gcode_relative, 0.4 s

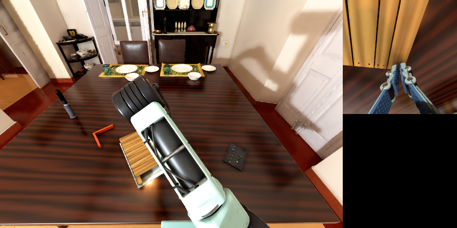R 654 201 72, 33 -17 -93, 50 86 2, 6. Base. Camera 4 134 689, 75 -1 -66, -1 -100 0

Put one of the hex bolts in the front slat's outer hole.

G91 G1 X1.0 Y0.3 Z-4.8 A0.0 B0.0 C0.0 S4.8
